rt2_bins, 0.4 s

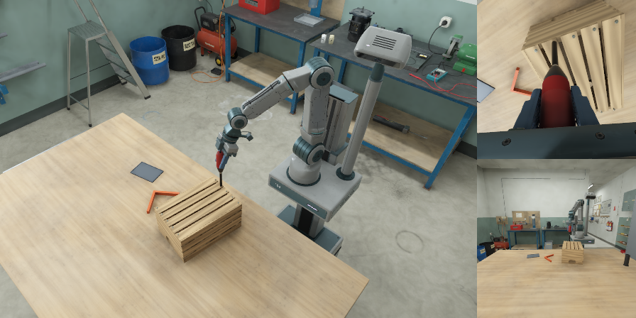R 403 -224 309, 31 -14 -94, 42 91 0, 37. Base. Camera 1181 545 1351, -56 -48 -68, -66 75 2

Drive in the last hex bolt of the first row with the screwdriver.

0 126 122 150 128 128 128 194 128 128 128
